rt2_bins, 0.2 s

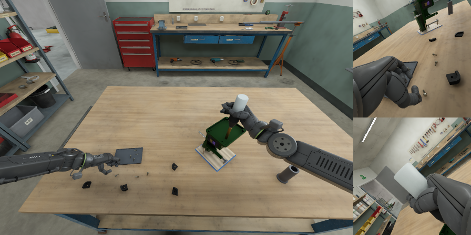R 520 -170 352, 34 94 1, 94 -34 8, 0, tips 14 44 98, 17 47 105, 4 36 100, -11 43 104, -24 56 92. L 436 296 44, -14 -32 -94, -69 71 -13, 10, tips 15 -23 90, 15 -56 91, 5 -36 62, -8 -34 55, -18 -33 50. Base. Camera 135 1 673, 72 0 -69, 0 -100 0

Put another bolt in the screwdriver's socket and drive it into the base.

0 128 128 128 128 128 128 255 128 128 128 128 128 128 128 128 128 128 128 128 128 128 128 129 128 126 137 120 99 223 128 128 128 128 128 128 128 128 128 128 128 128 128 128 128 128 128 128
